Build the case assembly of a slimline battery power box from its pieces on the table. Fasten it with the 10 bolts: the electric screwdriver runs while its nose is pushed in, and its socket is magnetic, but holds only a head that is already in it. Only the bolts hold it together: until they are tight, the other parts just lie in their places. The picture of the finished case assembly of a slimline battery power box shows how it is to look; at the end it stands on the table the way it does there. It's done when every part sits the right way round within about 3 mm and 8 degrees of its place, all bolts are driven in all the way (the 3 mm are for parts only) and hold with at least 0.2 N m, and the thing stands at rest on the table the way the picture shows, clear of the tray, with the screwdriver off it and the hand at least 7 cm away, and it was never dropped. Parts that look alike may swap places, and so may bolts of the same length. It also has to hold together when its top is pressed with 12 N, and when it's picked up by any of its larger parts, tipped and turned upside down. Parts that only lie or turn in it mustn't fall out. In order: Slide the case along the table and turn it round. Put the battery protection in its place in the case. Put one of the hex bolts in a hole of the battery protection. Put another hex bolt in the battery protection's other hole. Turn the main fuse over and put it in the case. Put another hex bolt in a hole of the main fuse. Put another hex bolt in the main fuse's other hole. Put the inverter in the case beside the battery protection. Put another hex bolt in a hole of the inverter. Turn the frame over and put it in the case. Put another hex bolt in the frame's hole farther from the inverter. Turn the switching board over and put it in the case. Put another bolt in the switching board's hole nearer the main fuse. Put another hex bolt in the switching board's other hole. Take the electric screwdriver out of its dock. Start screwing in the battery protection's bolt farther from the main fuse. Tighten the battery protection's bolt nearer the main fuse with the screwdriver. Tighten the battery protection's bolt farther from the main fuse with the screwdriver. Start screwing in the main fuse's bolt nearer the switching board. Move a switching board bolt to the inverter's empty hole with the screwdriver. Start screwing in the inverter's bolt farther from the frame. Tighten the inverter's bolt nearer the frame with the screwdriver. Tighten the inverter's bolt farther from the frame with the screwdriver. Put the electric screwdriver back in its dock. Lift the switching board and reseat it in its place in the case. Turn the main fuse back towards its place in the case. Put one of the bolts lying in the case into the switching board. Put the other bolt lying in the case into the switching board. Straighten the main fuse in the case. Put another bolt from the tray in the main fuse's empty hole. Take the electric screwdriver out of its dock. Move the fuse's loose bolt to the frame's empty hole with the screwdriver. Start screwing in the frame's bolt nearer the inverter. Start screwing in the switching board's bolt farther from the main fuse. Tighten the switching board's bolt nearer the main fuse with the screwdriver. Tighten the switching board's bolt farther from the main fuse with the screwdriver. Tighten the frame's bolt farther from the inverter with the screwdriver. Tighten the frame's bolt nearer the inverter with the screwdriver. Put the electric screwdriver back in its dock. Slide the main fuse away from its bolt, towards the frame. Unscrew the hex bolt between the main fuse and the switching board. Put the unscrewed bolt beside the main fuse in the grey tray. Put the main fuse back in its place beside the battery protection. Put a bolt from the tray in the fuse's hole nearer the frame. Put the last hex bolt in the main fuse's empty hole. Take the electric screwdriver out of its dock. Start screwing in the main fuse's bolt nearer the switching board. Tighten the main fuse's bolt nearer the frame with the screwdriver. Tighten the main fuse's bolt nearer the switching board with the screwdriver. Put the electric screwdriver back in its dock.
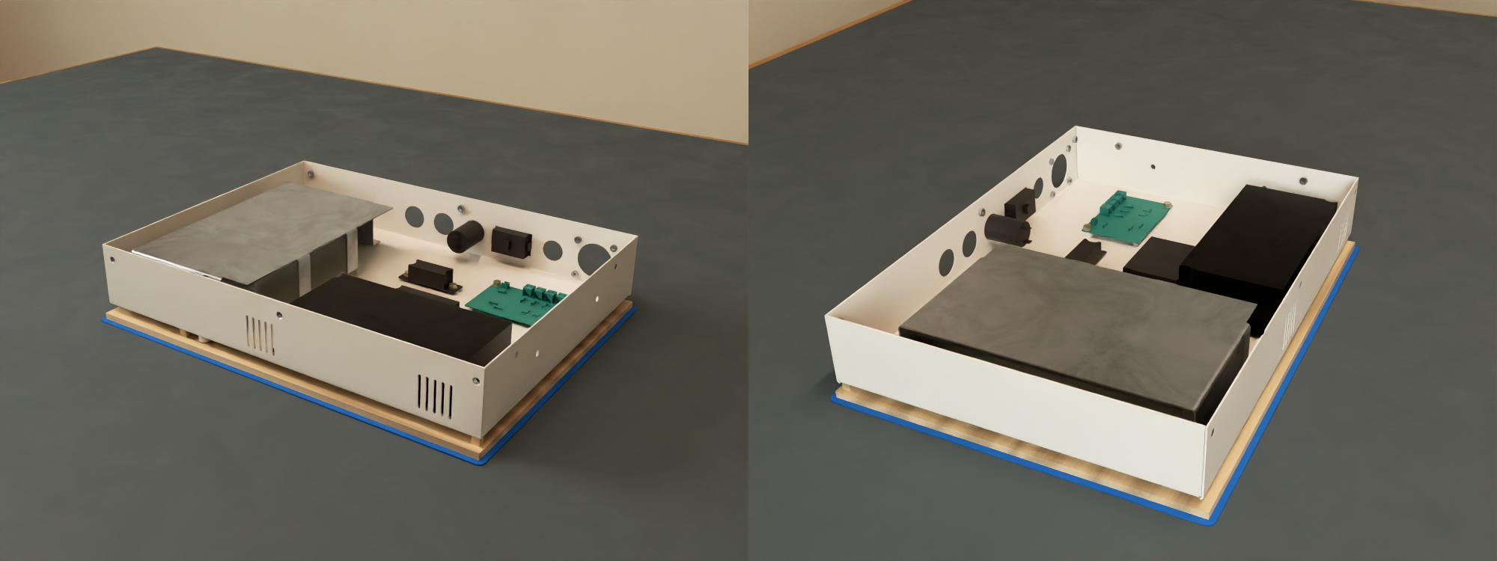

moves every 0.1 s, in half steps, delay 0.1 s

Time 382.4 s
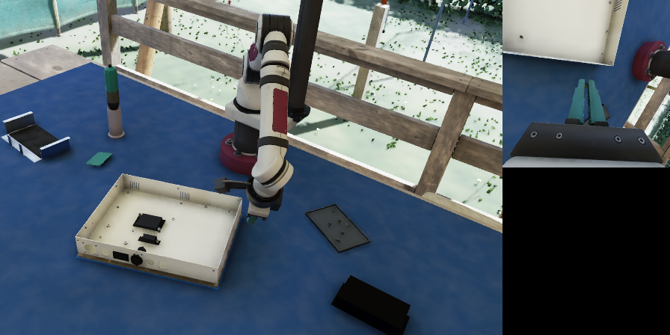C536 R516673441497588548511453588006

R409502476476510475500
R404504479474510478500
R400504484470510483500
R398500490469510488500
R399496496471510492500
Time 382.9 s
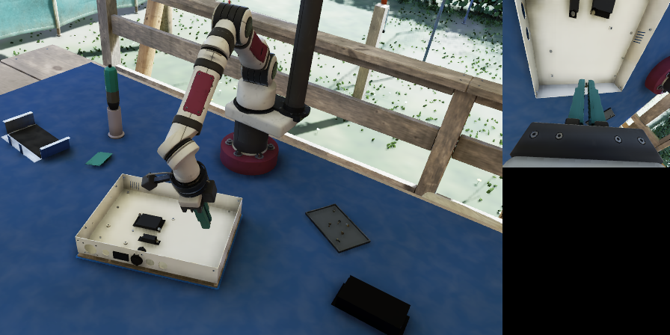C536 R491674436522594527510471595006

R400498499471510496500
R406500501474510498500
R419502503479508502500
R438506504483506503500
R465512504490504503500
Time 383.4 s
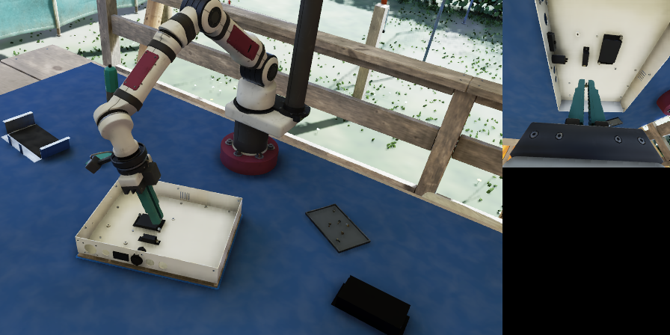C536 R465673435529596500518494598006

R486516502496502502500
R496510502
hold
hold
hold
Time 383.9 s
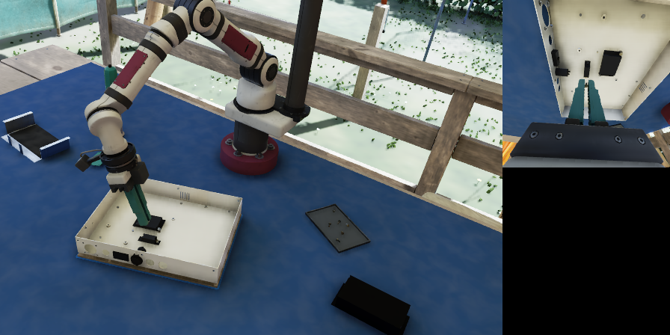C536 R460676436528596495520499598006

hold
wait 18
R497506500
R489520502
R480534503497500500500
R478540504
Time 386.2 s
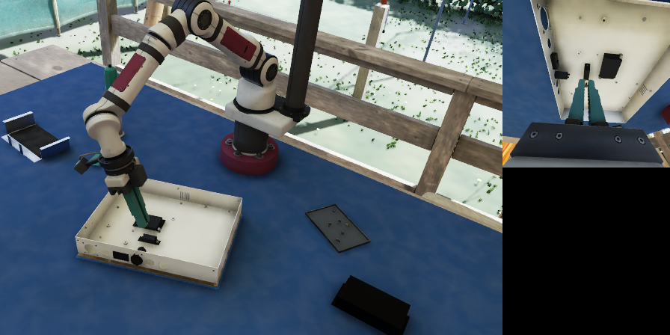C536 R459679436528596495520499598006

R479540502
R487536501499500502500
R496528499
R500514500
R500504500
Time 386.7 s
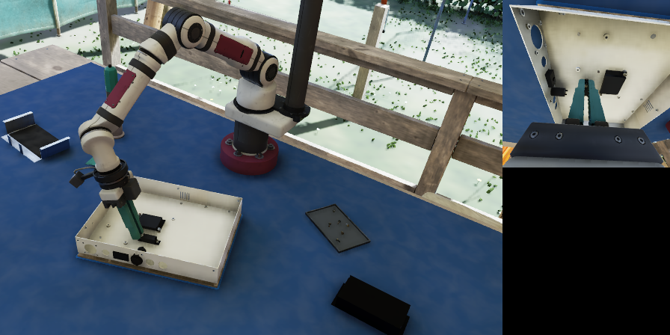C536 R456688437528596494519500598006

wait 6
R499502502
R499504502
R502504501
R502504501
R500504500
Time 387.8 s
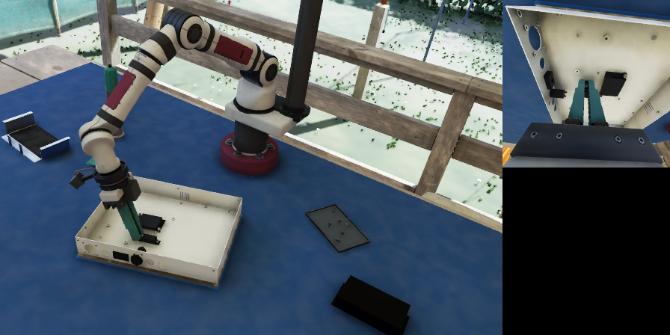C536 R456689437528596494519500598006

R500504500
R500504500
R502506501
hold
R502506501
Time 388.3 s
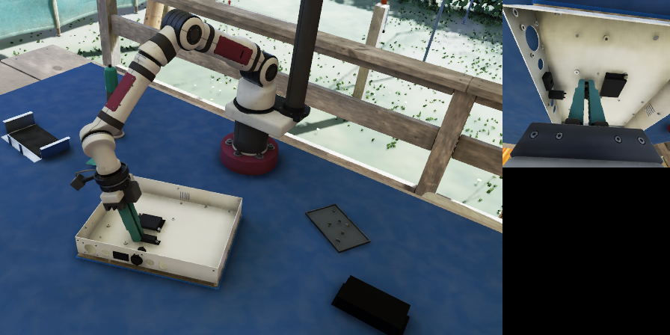C536 R456690437528596494519501598006

R500500500
hold
hold
hold
hold
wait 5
